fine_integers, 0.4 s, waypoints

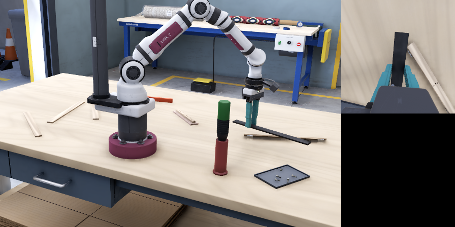R 269 -350 77, 0 0 -100, 95 -32 0, 26. Camera -1171 -719 600, 85 42 -32, 44 -90 2
26891,-34989,7674,25501,18319,-79,2560

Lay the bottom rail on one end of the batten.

30388,-29797,9234,28932,12325,34,8
